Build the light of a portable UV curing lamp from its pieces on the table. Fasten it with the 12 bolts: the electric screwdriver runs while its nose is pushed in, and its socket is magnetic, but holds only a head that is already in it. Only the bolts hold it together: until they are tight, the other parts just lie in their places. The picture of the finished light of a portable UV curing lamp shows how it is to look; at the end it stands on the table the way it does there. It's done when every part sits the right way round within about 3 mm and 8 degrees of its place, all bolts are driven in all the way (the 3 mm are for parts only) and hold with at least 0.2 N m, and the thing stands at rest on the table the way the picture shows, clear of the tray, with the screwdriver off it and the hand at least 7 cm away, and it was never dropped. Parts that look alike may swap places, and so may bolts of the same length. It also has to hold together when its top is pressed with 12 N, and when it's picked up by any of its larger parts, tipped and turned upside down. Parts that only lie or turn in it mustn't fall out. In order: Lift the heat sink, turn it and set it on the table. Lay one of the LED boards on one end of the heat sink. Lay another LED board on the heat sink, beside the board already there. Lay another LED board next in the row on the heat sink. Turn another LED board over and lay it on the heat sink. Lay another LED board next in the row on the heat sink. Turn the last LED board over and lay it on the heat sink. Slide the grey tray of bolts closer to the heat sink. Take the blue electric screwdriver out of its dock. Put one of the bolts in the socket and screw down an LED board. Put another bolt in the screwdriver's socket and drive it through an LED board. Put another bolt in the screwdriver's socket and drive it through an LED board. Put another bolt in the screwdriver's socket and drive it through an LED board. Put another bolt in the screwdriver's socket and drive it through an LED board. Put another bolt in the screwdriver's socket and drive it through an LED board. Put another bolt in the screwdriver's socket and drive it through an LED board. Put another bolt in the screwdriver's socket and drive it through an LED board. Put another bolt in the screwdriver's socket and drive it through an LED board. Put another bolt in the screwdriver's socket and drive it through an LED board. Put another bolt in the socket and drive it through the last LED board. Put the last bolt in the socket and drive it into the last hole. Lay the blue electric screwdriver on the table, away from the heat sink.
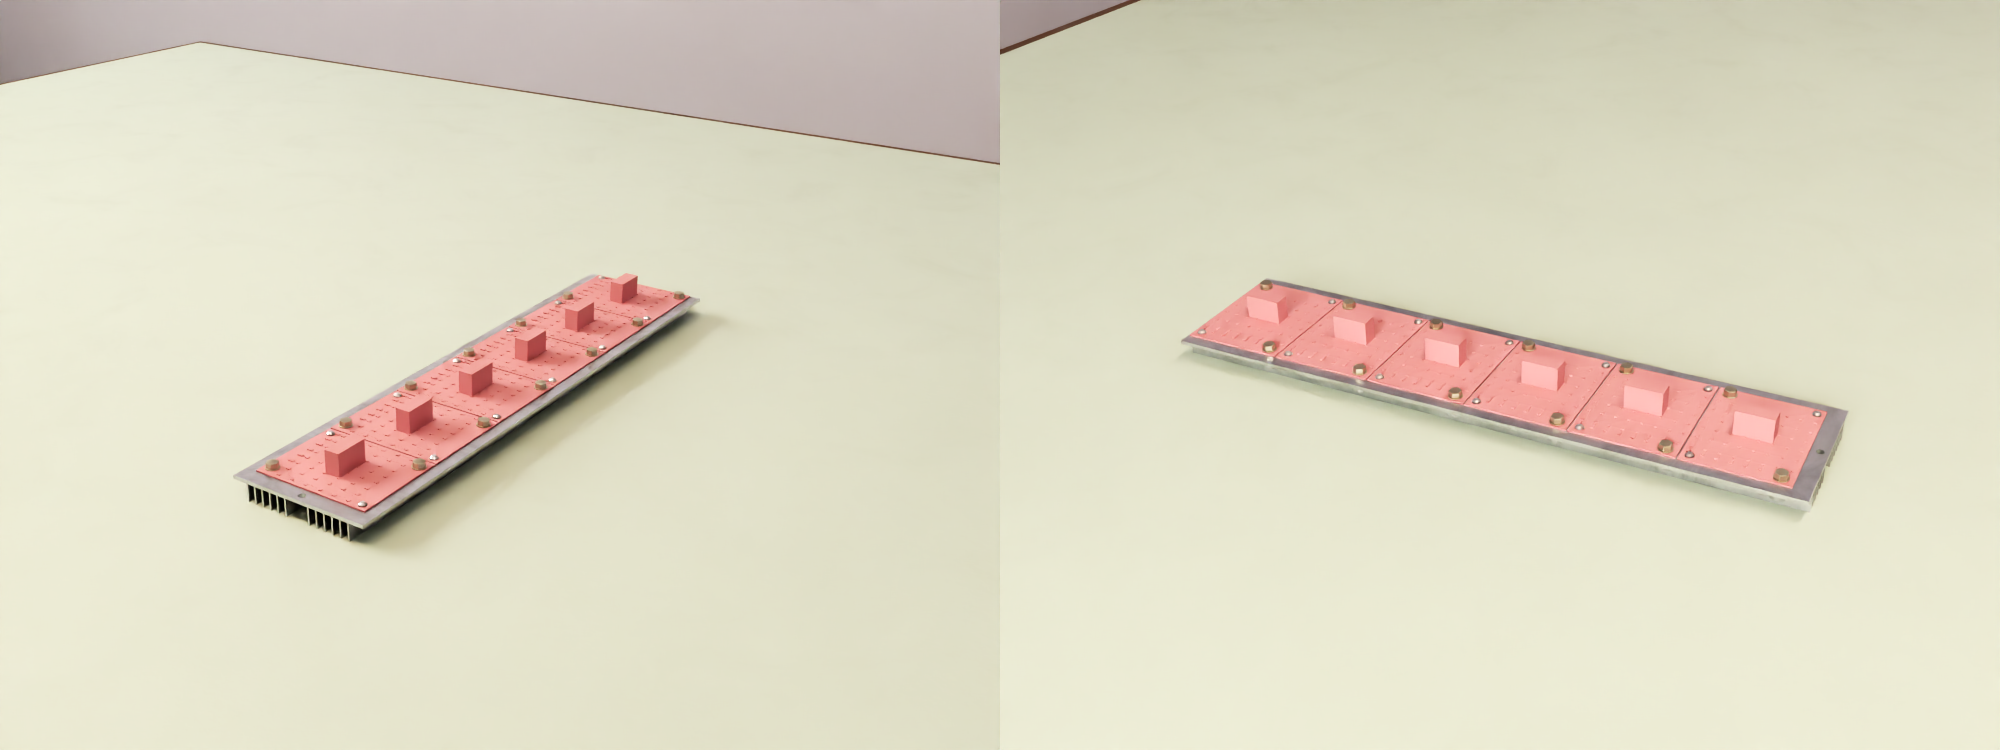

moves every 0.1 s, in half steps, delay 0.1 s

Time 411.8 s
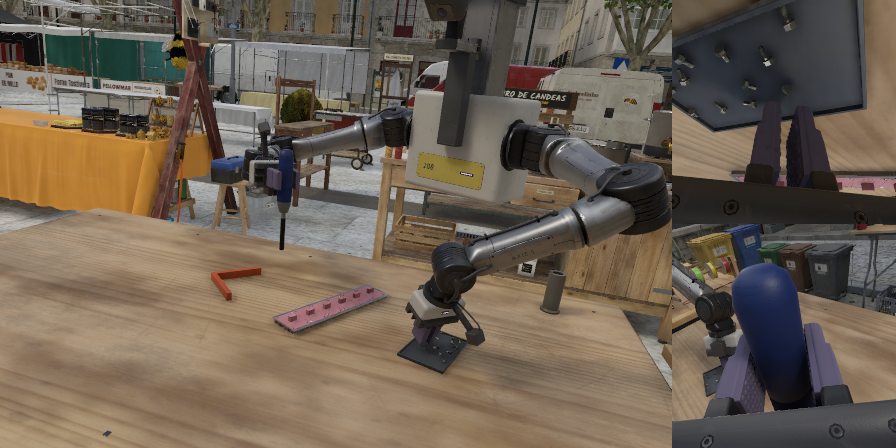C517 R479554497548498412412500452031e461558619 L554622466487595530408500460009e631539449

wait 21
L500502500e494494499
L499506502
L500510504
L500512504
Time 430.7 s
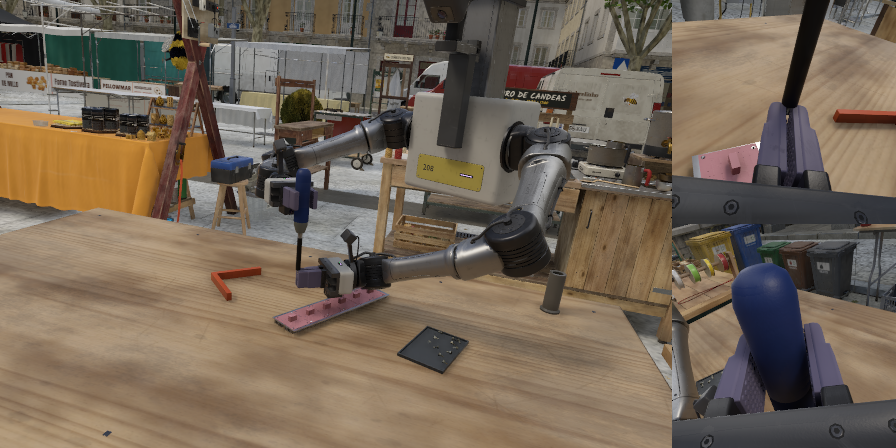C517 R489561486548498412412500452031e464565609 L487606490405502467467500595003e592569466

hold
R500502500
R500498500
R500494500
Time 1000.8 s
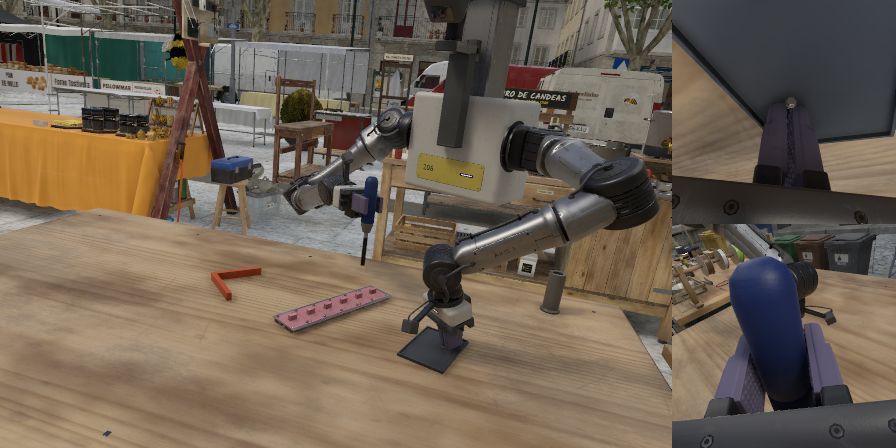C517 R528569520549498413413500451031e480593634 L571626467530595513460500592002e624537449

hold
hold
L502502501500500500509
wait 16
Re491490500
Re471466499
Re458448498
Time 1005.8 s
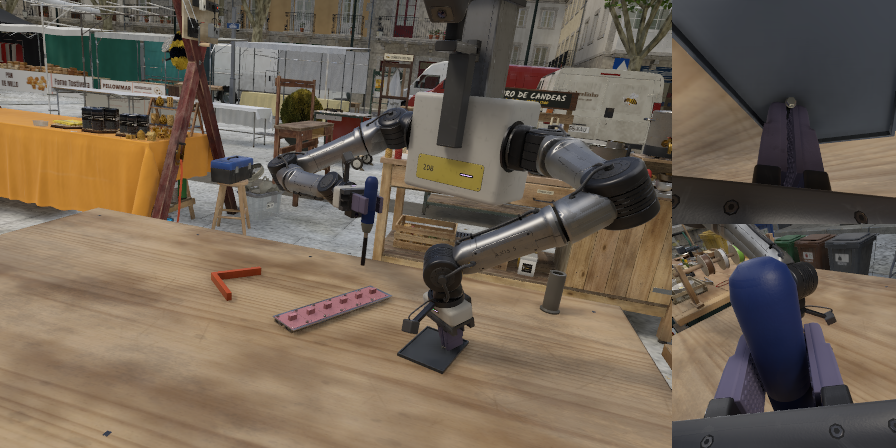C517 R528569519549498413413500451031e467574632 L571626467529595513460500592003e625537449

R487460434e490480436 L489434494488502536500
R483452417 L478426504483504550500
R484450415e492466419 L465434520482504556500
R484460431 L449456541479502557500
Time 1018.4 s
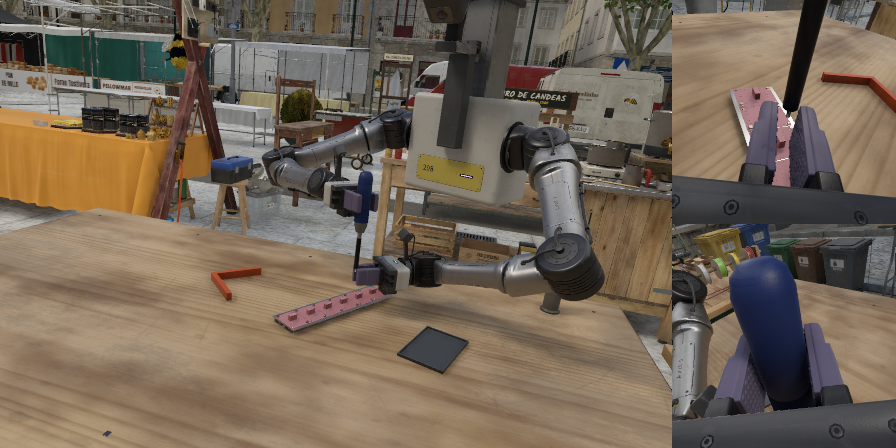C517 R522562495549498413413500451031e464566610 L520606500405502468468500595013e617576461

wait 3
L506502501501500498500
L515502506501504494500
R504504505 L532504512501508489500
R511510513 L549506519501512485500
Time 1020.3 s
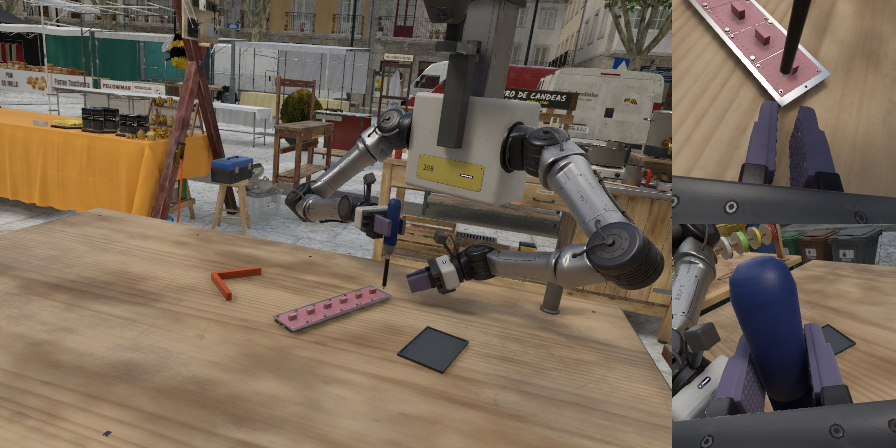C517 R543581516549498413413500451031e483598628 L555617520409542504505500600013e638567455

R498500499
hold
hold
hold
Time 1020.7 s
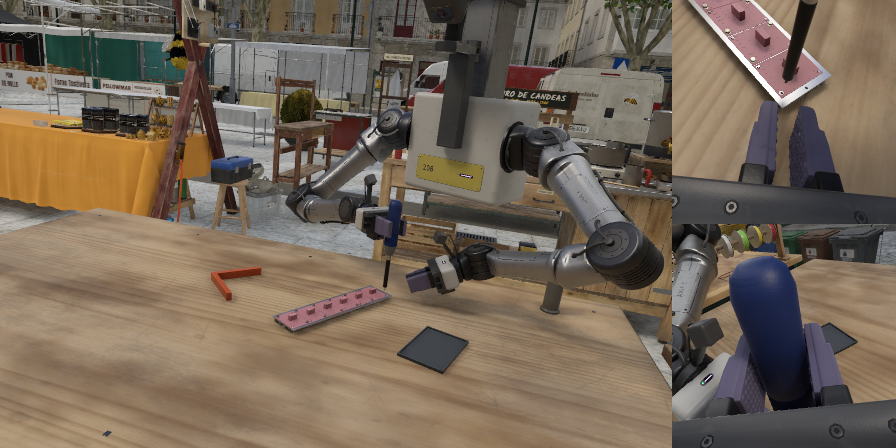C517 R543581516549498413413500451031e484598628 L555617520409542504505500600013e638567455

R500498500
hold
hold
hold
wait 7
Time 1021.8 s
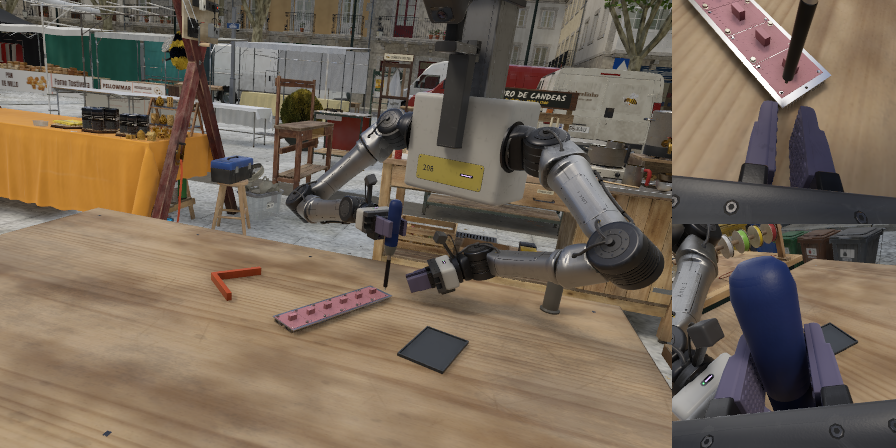C517 R543581516549498413413500451031e484598628 L555617520409542504505500600013e638567455

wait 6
R501500498 L495498497500500500486
R504504497 L482496491
R506508497 L464492479499502497500e472476490
R504510497 L442490465499506497500
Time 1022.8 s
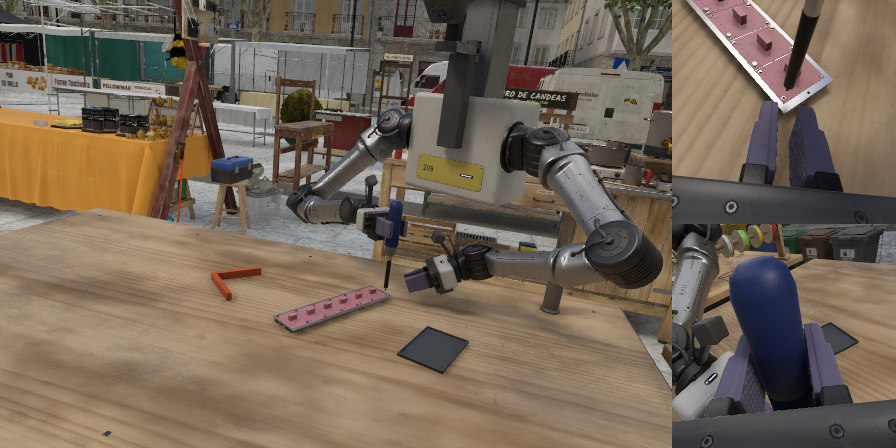C517 R543582516549498413413500451031e484598628 L552616519409542504505500600008e637567455

R499508497e507508504 L424488456500508496500
R498506499 L414488453500508496500
R500506500 L412488456498508495500
R500506500 L414492462498508495500
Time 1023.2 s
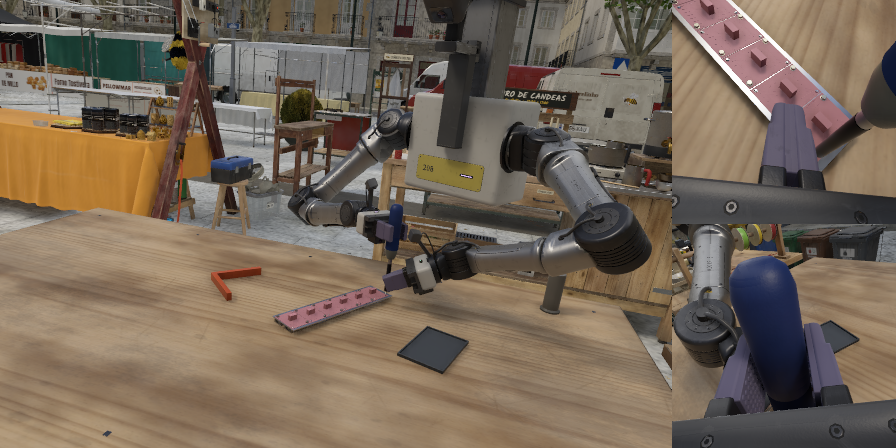C517 R544584516549498413413500451031e486600628 L537614510411545509510500599000e628558452

R500506500 L417496465500506496500
R504502500 L412496465499504497500
R502502496 L415500473500506496500e430470509
R503500499e504504500 L416500474500506496500
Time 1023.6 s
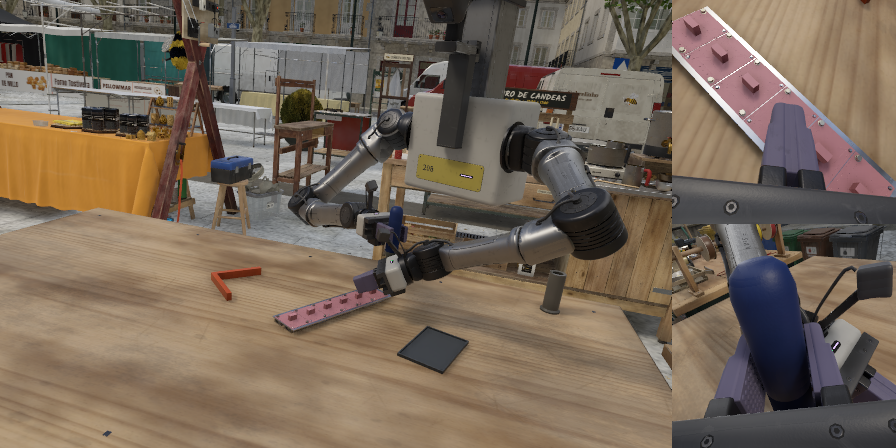C517 R544585516549498413413500451031e486600628 L519613503413547513515501599000e616552452

L424506476500506496500
R500500504 L440518480500504496500
L462524487499502497500
R496500503 L483528493
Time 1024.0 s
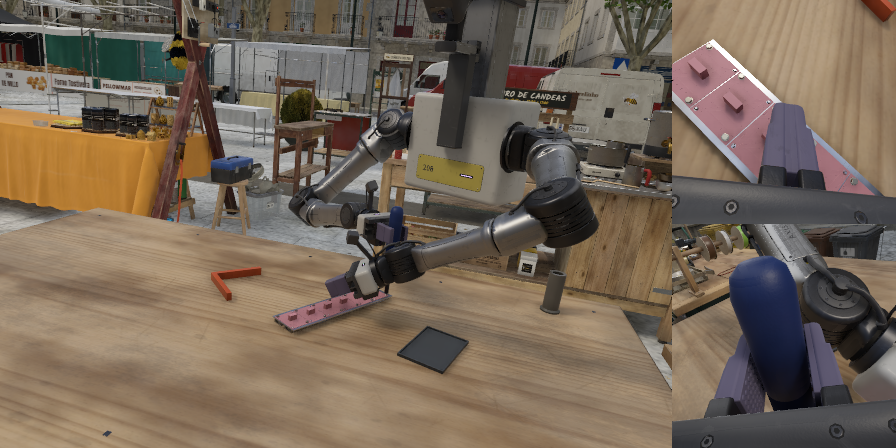C517 R544585516549498413413500451031e486600629 L504615498415550517519500598000e604549454

R496500500 L496522498
R497500496 L503514499
R498500495 L500508500
R503500495
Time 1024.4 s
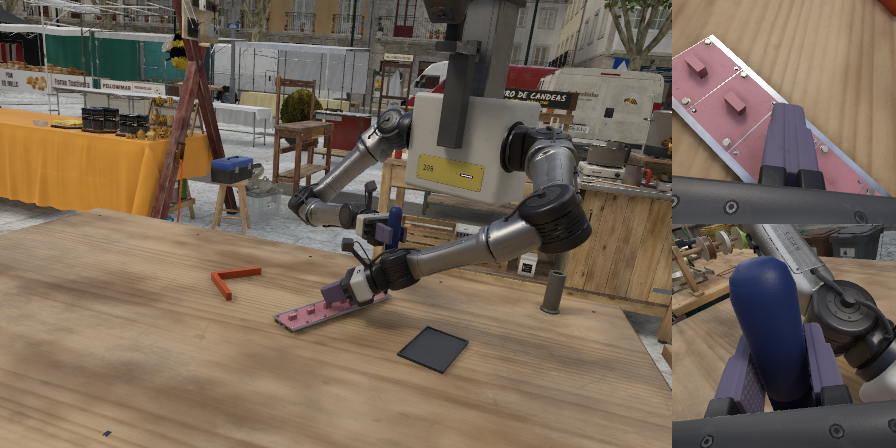C517 R543585516549498413413500451031e486600629 L503619498415550517519500598000e602552456

hold
R502500501
R501500503497500501500
hold
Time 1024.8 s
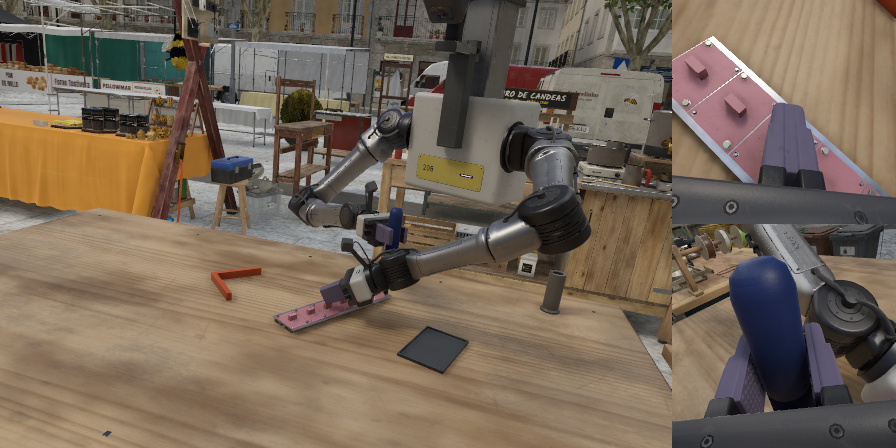C517 R544585516549498413413500451031e486600628 L503619498415549517519500598000e602553456

hold
R500500500
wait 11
R501500503
hold
R502502501
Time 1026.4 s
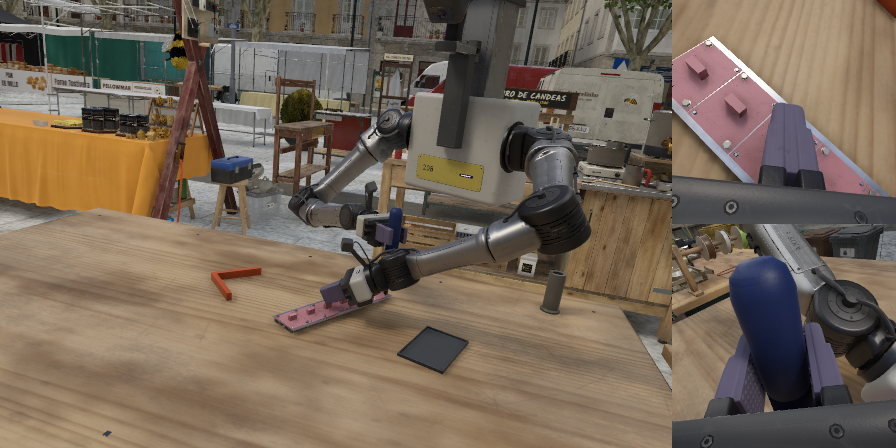C517 R544586516549498413413500451031e486600629 L503619497415549517519500598000e602553456

R502502501
R501504503
R498504504
R496504503
R496504498
R499504497
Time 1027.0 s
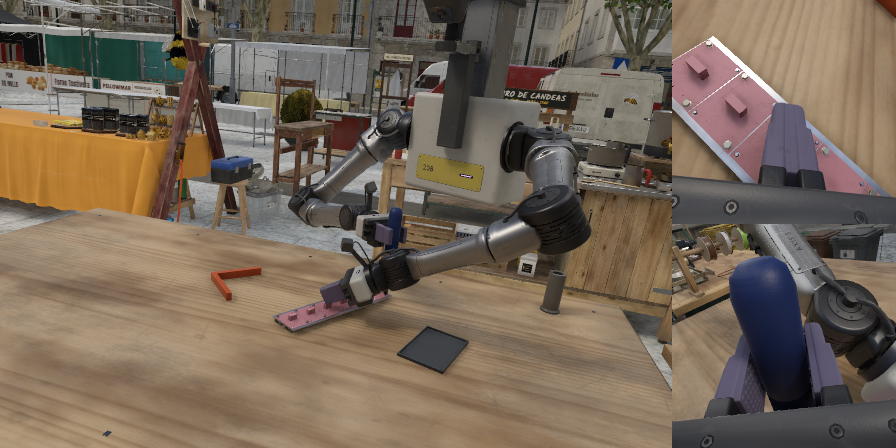C517 R543586516549497413413500451031e486600629 L503619497415549517519500598000e602553456

R502504496
R505504498
R505502503
R503502506
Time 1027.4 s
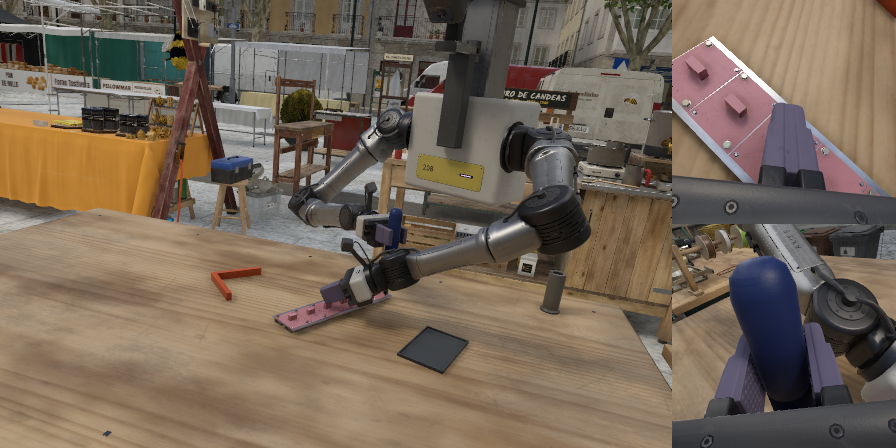C517 R544586516549498413413500451031e486600629 L503619497415549517519500598000e602553456

hold
R499504502
R500506500
R500508500
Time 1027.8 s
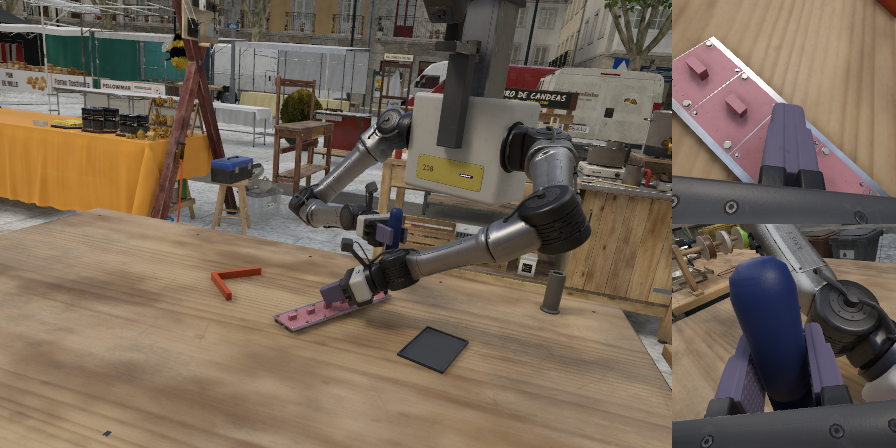C517 R544586516549497413413499451031e486600629 L503619497415549517519500598000e602553456

R500508500
R500508500
R500510500
hold
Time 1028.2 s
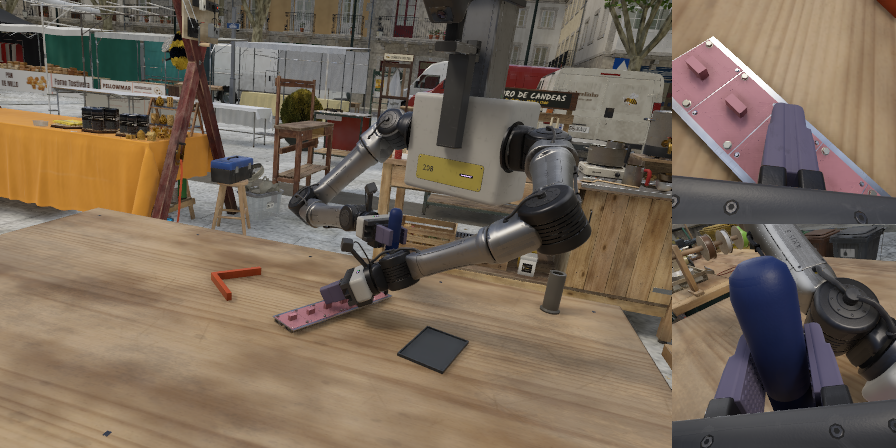C517 R544586516549497413413500451031e486600629 L503619497415549517519500598000e602553456

R499508502
hold
hold
hold
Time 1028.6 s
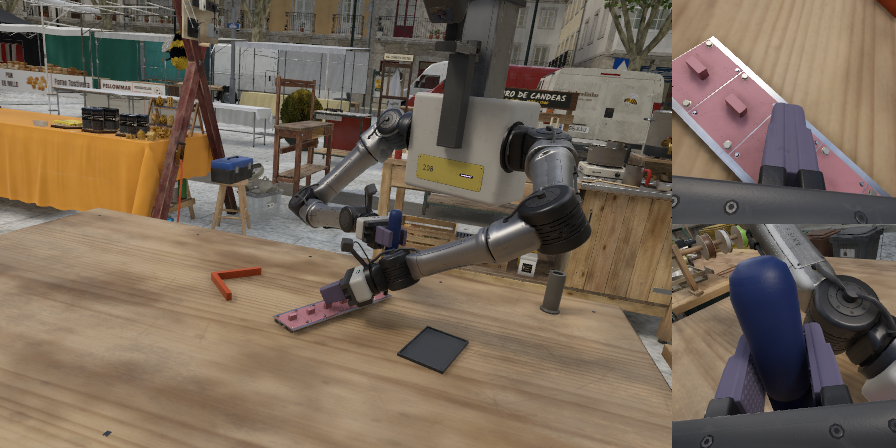C517 R544587516549497413413500451031e486600629 L503619497415549517519500598000e602553456

R500506500
hold
hold
hold
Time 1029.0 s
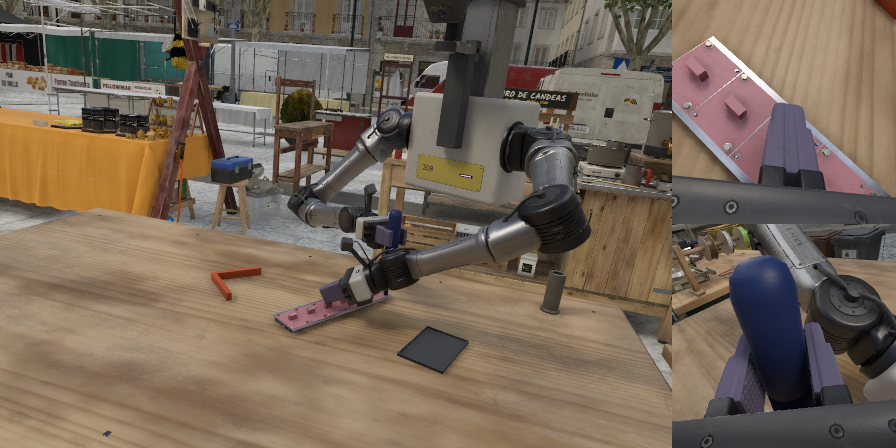C517 R544587516549497413413499451031e485600629 L503619497415549517519500598000e602553456

hold
hold
R499508502
hold
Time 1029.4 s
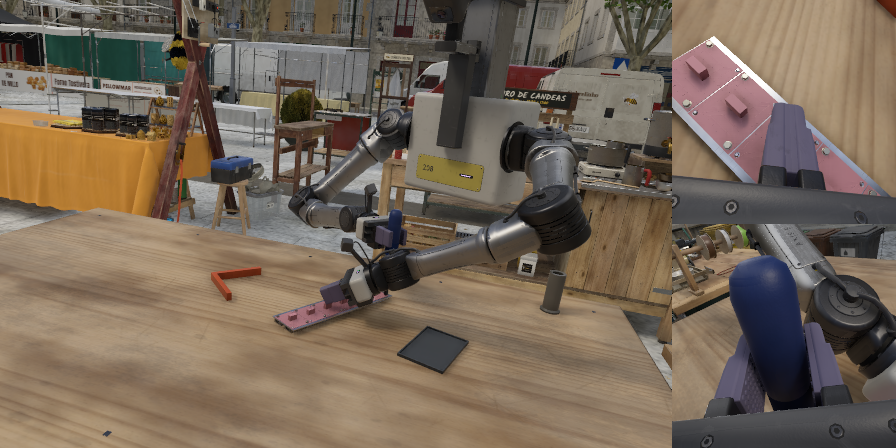C517 R544587516549497413413500451031e486600629 L503619497415549517519500598000e602553456

hold
hold
hold
hold
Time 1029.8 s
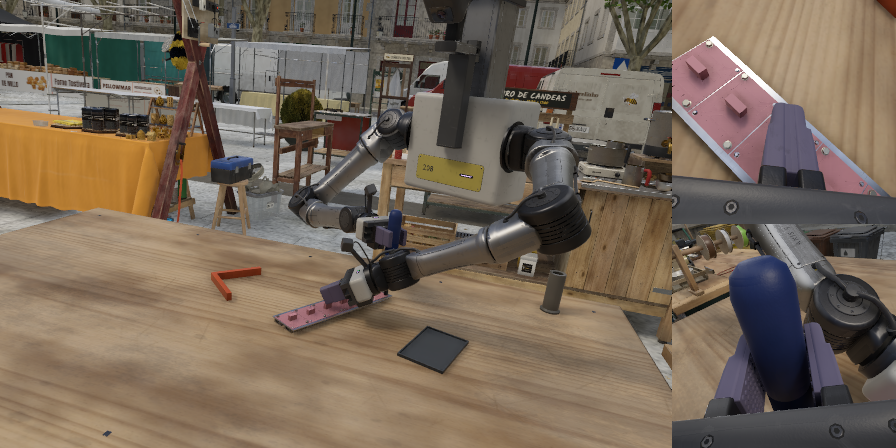C517 R544587516549497413413500451031e486600629 L503619497415549517519500598000e602553456

R500508500
hold
hold
R501508503
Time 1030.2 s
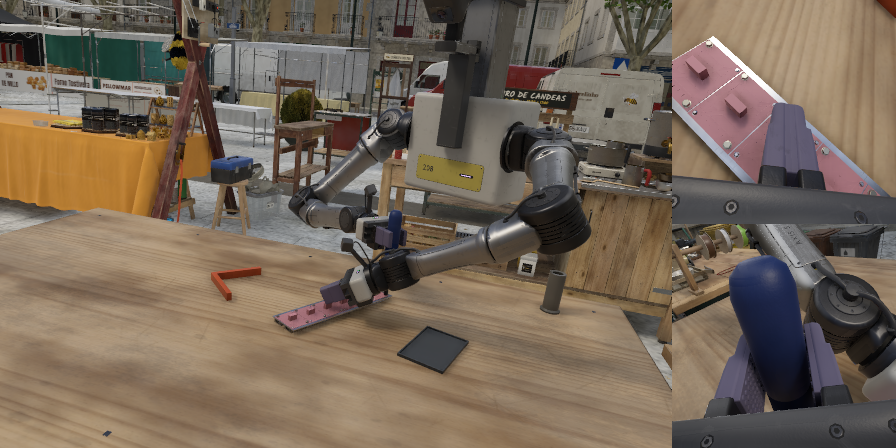C517 R544587516549497413413500451031e486600629 L503619497415549517519500598000e602553456

hold
R499508502
hold
hold
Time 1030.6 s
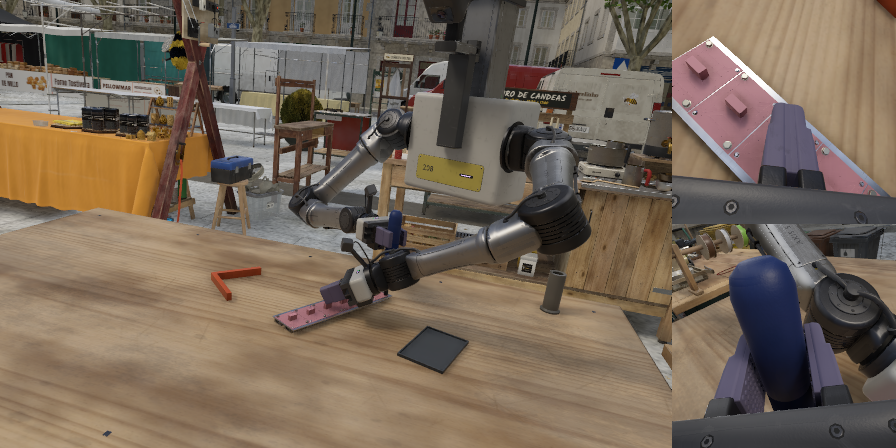C517 R544587516549497413413500451031e486600630 L503619497415549517519500598000e602553456

hold
hold
hold
hold
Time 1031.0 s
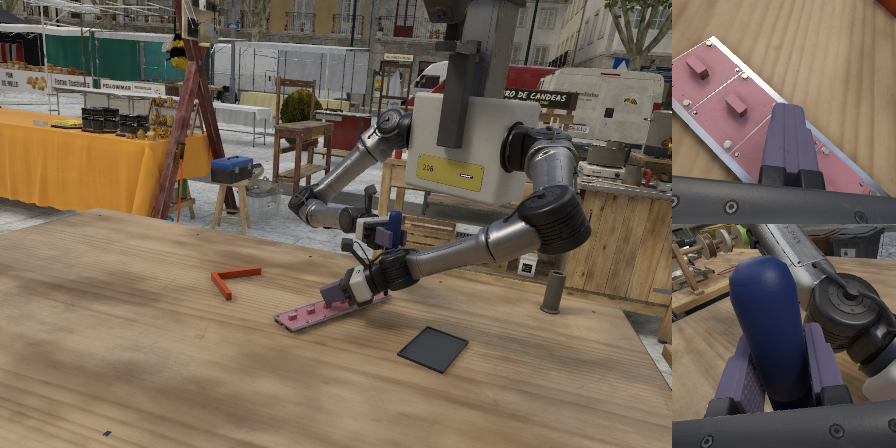C517 R544587516549497413413500451031e486600629 L503619497415549517519500598000e602553456

R500508500
hold
hold
hold
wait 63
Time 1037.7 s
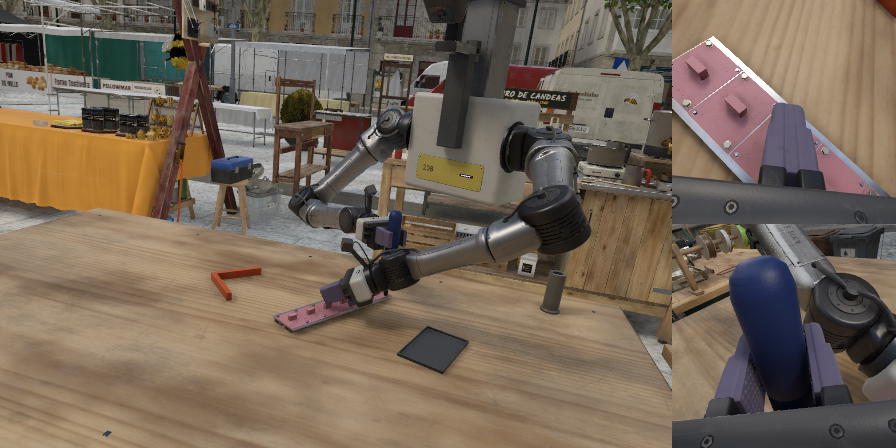C517 R544587516549497413413500451031e486600630 L503619497415549517519500598000e602553456

hold
hold
hold
hold
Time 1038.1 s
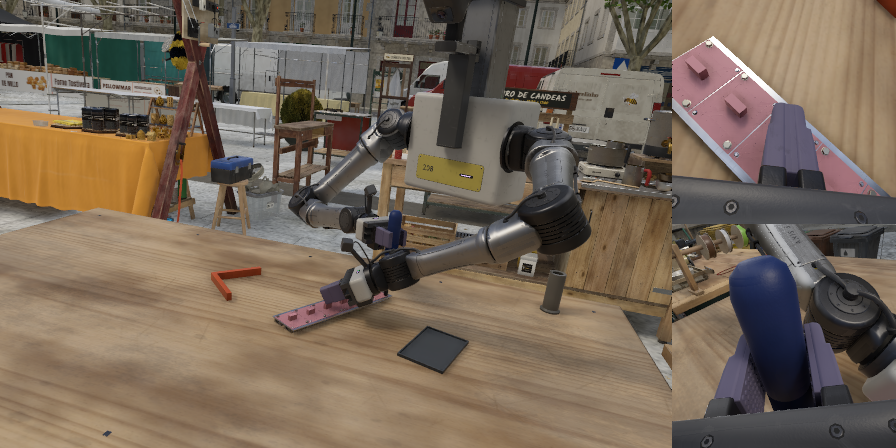C517 R544587516549497413413500451031e486600630 L503619497415549517519500598000e602553456

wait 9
R500500500
R500490500
R497478501
R495464504
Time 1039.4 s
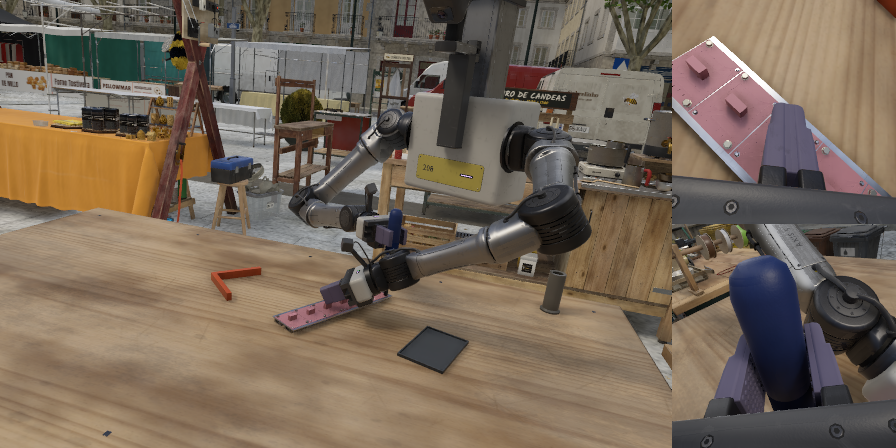C517 R544587516549498413413500451031e486600629 L503619497415549517519500598000e602553456

R475452509
R445458519
R420472528502500501500
R408488538504498505500
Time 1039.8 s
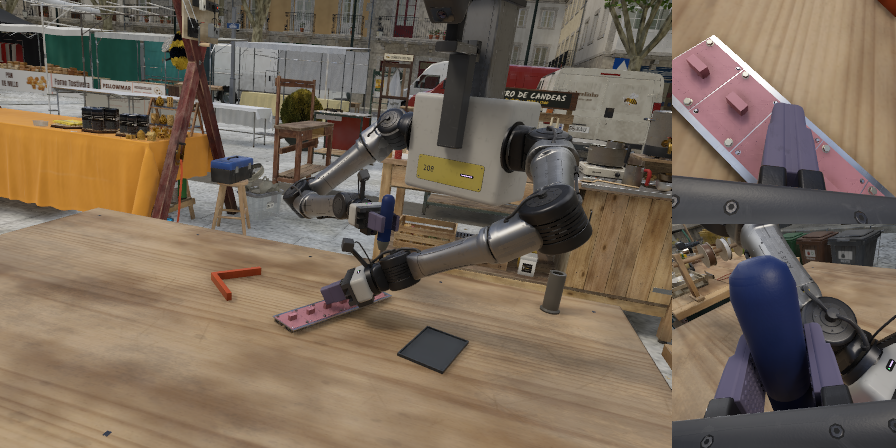C517 R536578518549498413413500451031e481595631 L503619497415550517519500598000e602553456

R418506541515498515500 L502498501
R432520539530500529500e434360531 L500484500500500500530
R450534539542498540500 L503460495498504499500
R453542543545496544500 L508442489497512496500
